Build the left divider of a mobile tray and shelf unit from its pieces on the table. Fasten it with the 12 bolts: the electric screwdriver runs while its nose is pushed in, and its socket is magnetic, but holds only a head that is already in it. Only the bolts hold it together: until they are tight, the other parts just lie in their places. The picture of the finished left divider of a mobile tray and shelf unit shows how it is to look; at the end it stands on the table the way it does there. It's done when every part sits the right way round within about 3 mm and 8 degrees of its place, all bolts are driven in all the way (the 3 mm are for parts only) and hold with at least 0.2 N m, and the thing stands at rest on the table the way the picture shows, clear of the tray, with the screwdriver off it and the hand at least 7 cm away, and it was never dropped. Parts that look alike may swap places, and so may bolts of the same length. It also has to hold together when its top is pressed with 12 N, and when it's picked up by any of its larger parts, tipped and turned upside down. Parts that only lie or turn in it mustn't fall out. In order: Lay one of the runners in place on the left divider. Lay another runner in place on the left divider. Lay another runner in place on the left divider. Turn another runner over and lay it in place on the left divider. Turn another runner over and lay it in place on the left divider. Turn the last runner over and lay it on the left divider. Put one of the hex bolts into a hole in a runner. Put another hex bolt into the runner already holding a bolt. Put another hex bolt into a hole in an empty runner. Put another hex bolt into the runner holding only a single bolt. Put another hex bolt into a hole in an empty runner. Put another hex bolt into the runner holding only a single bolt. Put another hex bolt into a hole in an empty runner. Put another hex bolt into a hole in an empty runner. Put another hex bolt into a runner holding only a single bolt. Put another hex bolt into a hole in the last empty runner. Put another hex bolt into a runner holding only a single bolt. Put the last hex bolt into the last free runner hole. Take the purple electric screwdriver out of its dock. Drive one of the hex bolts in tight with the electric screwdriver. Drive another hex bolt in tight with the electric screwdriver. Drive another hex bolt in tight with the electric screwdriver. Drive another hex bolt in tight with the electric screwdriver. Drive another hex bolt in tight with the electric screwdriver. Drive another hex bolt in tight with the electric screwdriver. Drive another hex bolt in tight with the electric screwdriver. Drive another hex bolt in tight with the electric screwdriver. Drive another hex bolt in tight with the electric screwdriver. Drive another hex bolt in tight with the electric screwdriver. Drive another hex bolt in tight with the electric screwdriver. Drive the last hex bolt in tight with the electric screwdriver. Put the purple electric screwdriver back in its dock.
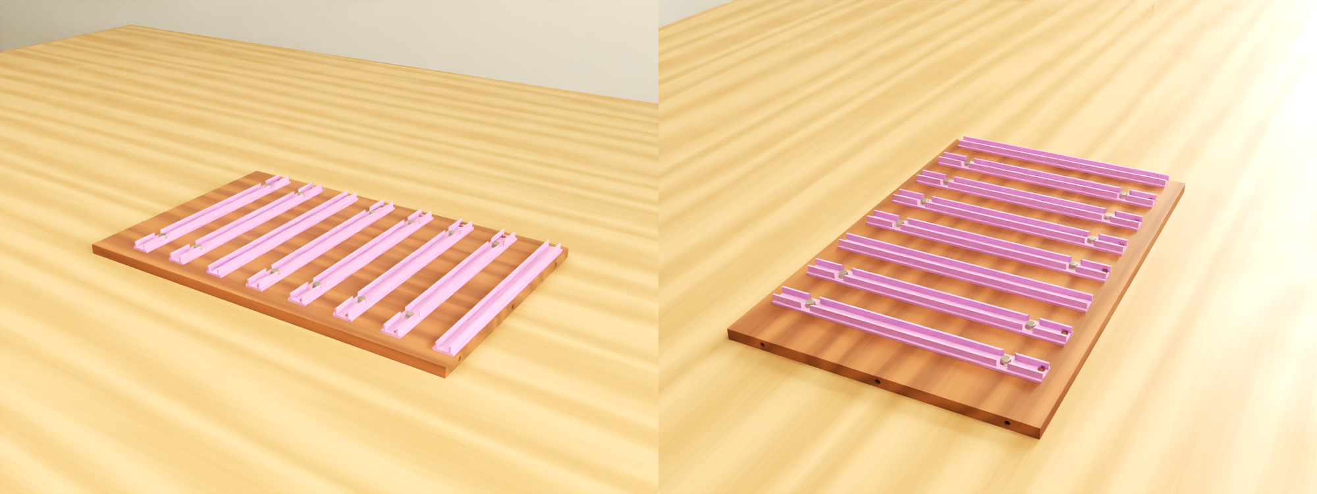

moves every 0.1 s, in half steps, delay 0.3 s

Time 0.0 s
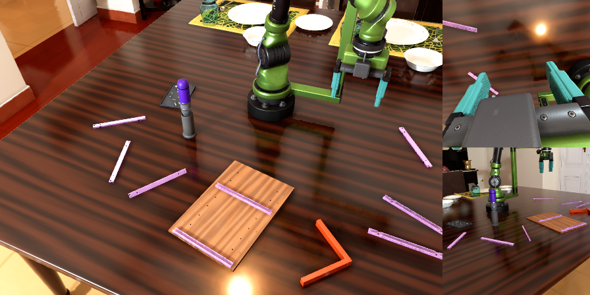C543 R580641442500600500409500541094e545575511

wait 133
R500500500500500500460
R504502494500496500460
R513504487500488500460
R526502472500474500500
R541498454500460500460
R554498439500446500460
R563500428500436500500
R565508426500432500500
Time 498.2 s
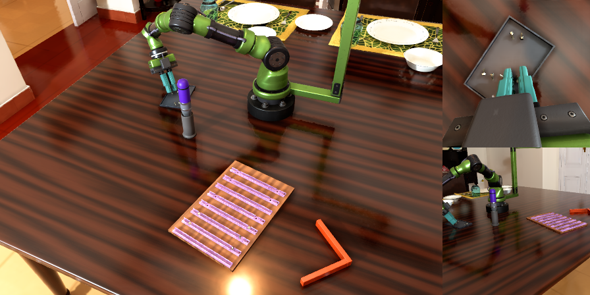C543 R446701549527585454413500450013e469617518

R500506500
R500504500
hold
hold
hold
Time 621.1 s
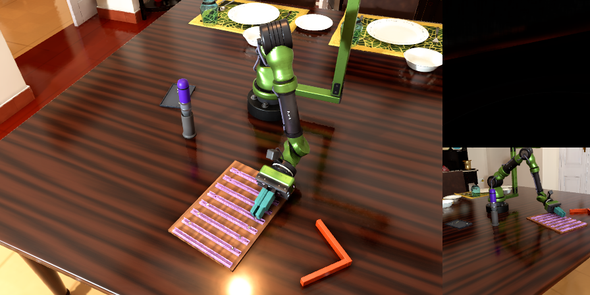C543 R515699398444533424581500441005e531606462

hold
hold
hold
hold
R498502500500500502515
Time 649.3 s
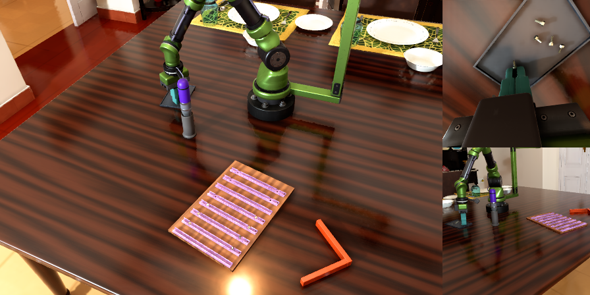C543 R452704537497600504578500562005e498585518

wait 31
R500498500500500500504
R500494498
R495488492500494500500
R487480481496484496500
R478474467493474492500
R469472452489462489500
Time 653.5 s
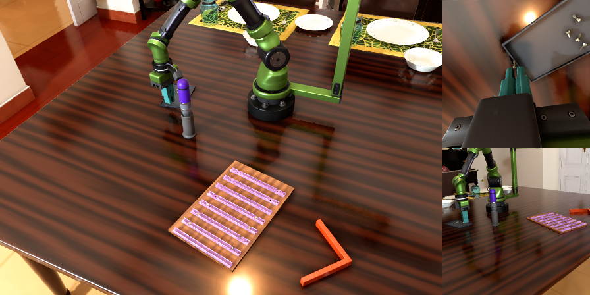C543 R445698527505600498558499582006e497586517

R455490419495444480500
R463492414497444478500
R473492412501444478500
R484490411503444480500
R494490407503446480500
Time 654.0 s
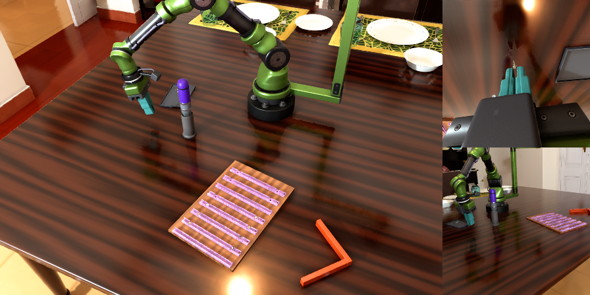C543 R432694506525597498508499600006e484598512

R506494404505448480500
R520496405509448481500
R530496410511448483500
R539496414511448485500
R549496423511450485500
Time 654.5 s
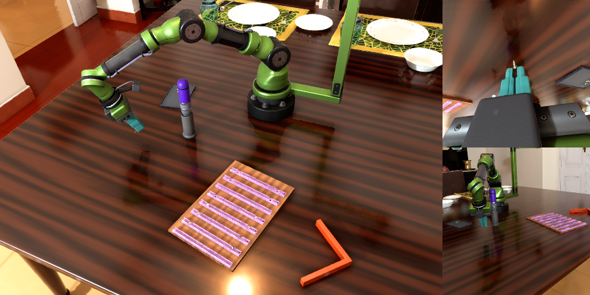C543 R428692482540590518459500591006e475616497

R558496434513452487500
R564498442515452489500
R570498444517452489500
R573498448517454491500
R577498455516456493500
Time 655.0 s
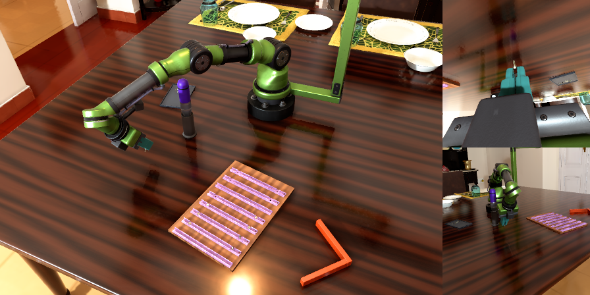C543 R440691460537581546422500562005e480628479

R577498459516456495500
R579500461516456495500
R579502461516458497500
R579502459516458499500
R579500461516458499500
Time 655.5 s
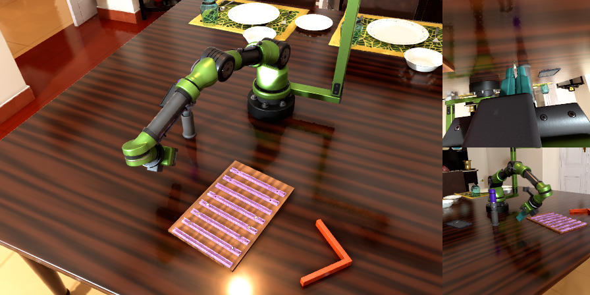C543 R459690447517570570403499524005e496625465

R580500463516460501500
R580500465514460501500
R581504461516460503500
R581506457516460505500
R583506459514460507500
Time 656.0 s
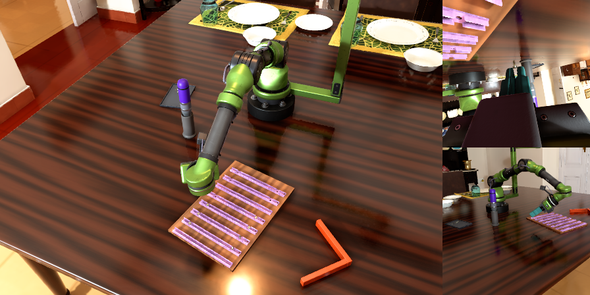C543 R480690437488558580401500485005e515624456

R581502461514460507500
R579502461514460507500
R579506461513460509500
R580510465511460511500e574530499
R578514469509462509500
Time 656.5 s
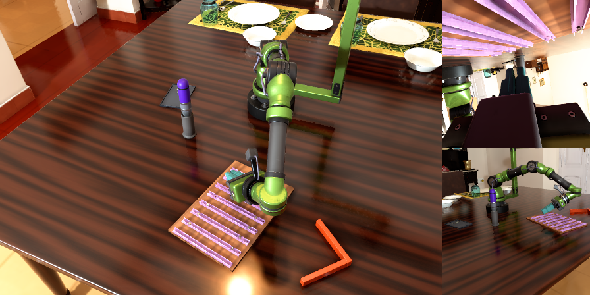C543 R502691427455546577413500450005e536628451

R566516470507468508500
R548516475506478506500
R527514486504486504500
R512508493
R504504496
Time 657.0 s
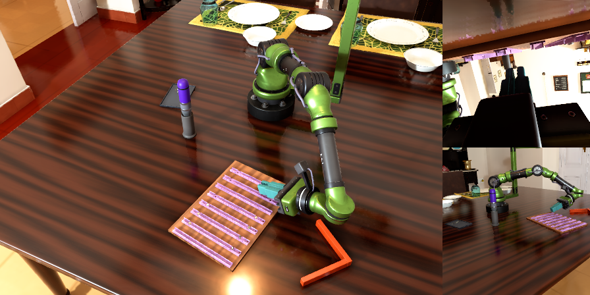C543 R522694417428534560436500423005e556637450

hold
hold
hold
hold
hold
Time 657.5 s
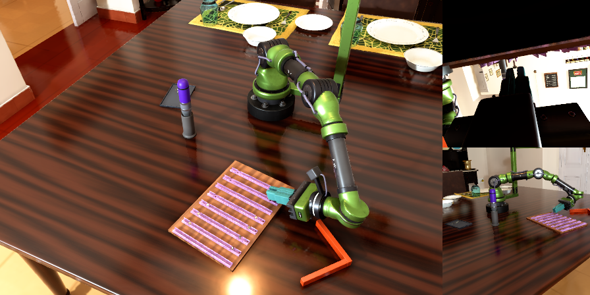C543 R526696415424532556441500419005e560641451

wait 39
R498500500
hold
R500502500
R502504500
R502506500
R502506500
R500506500
R500504502
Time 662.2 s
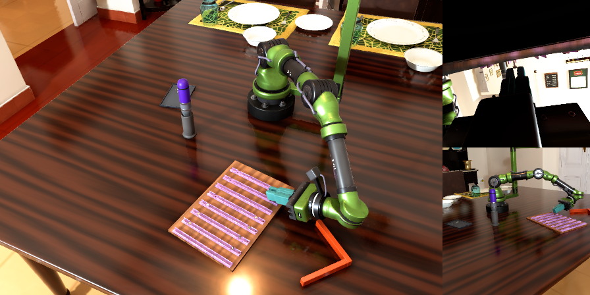C543 R526697415424532556441500420005e559641451

hold
R500500500
hold
hold
hold
hold
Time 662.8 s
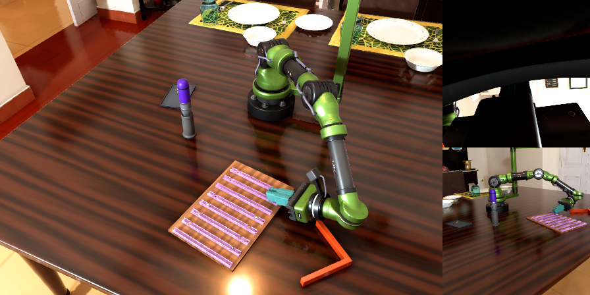C543 R526698415424532556441500420005e559642450

hold
hold
hold
hold
hold
R500502500
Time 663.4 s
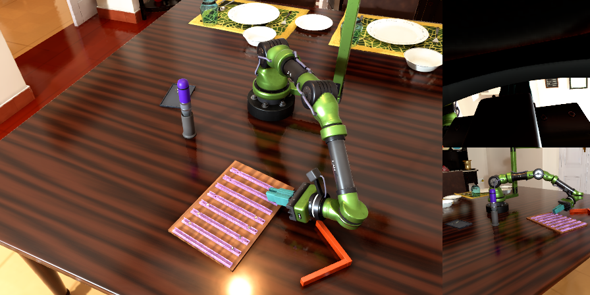C543 R526698415424532556441500420005e559642450

R498504500
R498506500
hold
R500504502
hold
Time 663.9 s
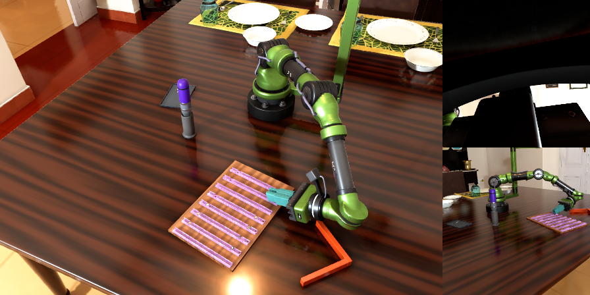C543 R526698415424532556441500420005e559642450

hold
R500502500
hold
hold
hold
hold
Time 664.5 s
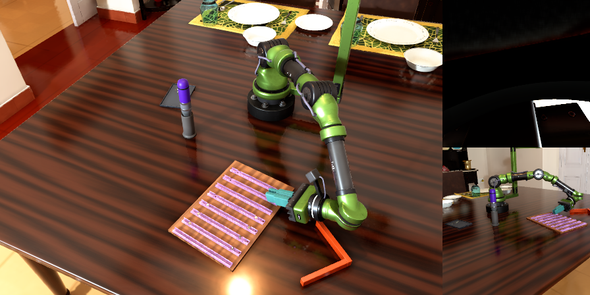C543 R526698415424532556441500419005e559642450

hold
hold
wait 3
R502502500
hold
R504502500
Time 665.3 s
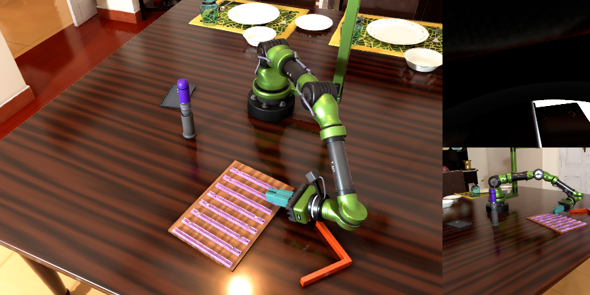C543 R526698415424532556441500420005e559643450

hold
hold
R500502500
hold
hold
hold
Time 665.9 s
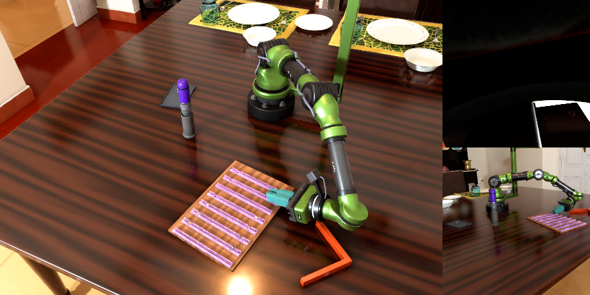C543 R526698415424532556441500420005e559643450

hold
hold
hold
hold
hold
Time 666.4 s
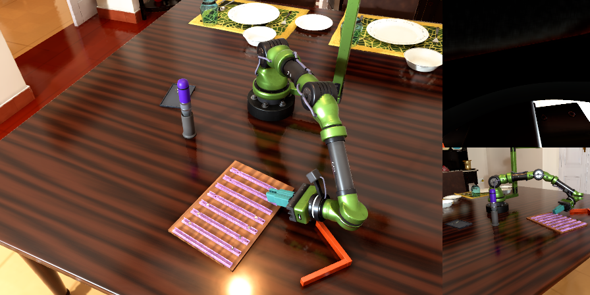C543 R526698415424532556441500420005e559643450

hold
hold
hold
hold
R498502500
R496502500
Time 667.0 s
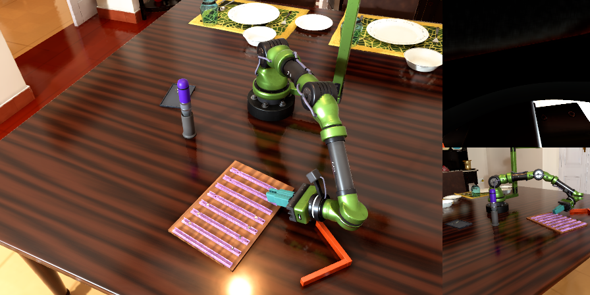C543 R526698415424532556441500420005e559643450

hold
R498500500
hold
R500502500
hold
hold
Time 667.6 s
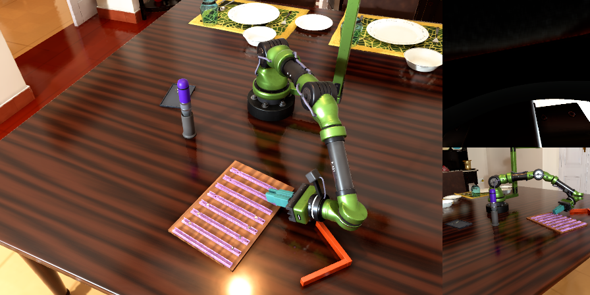C543 R526698415424532556441500420005e559643450

hold
hold
hold
hold
hold
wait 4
